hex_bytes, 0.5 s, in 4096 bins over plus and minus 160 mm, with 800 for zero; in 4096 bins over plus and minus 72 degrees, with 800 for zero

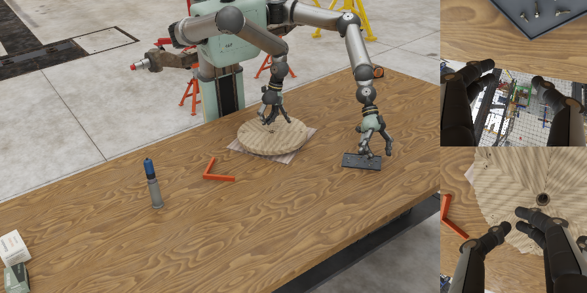R 100 926 1624, -28 95 -13, 85 31 42, 6, tips 0 -13 145, 23 11 147, 0 11 146, -23 101 131. L 498 954 1356, 8 72 -69, 93 19 31, 55, tips 0 37 145, 23 -36 147, 0 -36 147, -23 -101 131. Base. Camera 1801, -6 53 84, 99 11 0

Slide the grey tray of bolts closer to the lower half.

800800800800800800F4F80080080080080080080080080080080080093380C97C8008008008FA800800800800800800800800800800800800800800800
